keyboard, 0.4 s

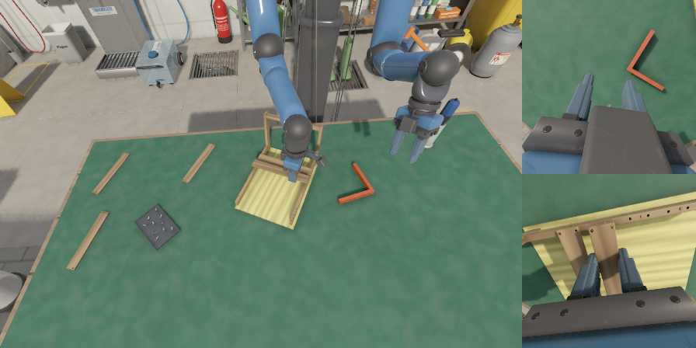R 68 724 505, 0 100 1, -40 1 -92, 29. L 357 563 449, -8 94 -33, -56 23 80, 44. Base. Camera 802, -5 81 58, 100 6 0

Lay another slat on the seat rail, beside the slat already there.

R> f6 x29
